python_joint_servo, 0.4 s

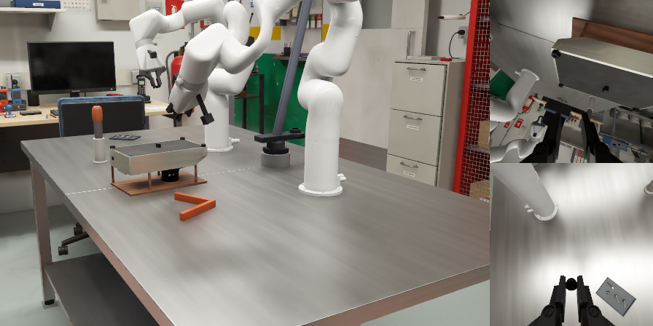R joints 20 -37 -73 118 -21 99 -122, 194 -629 250, -10 43 -90, 98 -11 -16, 15. L joints 18 -16 -3 144 56 62 -92, 379 87 225, -12 -74 -66, 94 13 -32, 28. Camera 983 1499 439, -48 -84 -23, -87 50 0
right.servo_j([0.356, -0.645, -1.271, 2.053, -0.360, 1.722, -2.129])
right.gripper.move(0.015)
left.servo_j([0.316, -0.278, -0.055, 2.511, 0.985, 1.077, -1.611])
left.gripper.move(0.028)

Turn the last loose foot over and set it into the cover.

right.servo_j([0.367, -0.615, -1.155, 2.109, -0.125, 1.802, -1.941])
right.gripper.move(0.005)
left.servo_j([0.296, -0.158, -0.174, 2.469, 1.238, 1.264, -1.759])
